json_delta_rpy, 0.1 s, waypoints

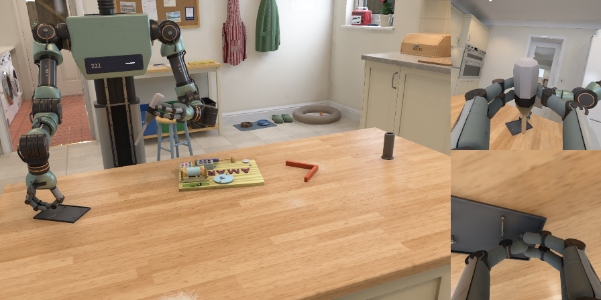R 556 -295 16, -17 -4 -98, -26 -96 8, 0, tips 0 -6 128, 12 5 129, -12 4 130. L 499 95 297, 34 -89 31, -94 -30 17, 27, tips 0 22 144, 12 -23 146, -12 -22 146. Base. Camera 1845 -94 617, -89 29 -34, 32 95 -4

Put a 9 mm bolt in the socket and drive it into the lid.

{"right": {"position": {"x": -2.5, "y": 8.4, "z": 8.9}, "rotation": {"roll": -0.5, "pitch": 0.0, "yaw": -1.4}, "thumb": {"thumb_x": 0.0, "thumb_y": 0.2, "thumb_z": -0.1}, "index": {"index_x": 0.0, "index_y": -0.2, "index_z": 0.1}, "middle": {"middle_x": 0.0, "middle_y": -0.6, "middle_z": -0.4}}, "left": {"position": {"x": -0.5, "y": 0.0, "z": 0.3}, "grip": 0.10, "thumb": {"thumb_x": 0.0, "thumb_y": -30.3, "thumb_z": -15.1}, "index": {"index_x": 0.0, "index_y": 24.9, "index_z": -9.7}, "middle": {"middle_x": 0.0, "middle_y": 25.3, "middle_z": -10.1}}, "base": {"forward": -0.1, "left": -0.2, "turn_left": 0.0}}
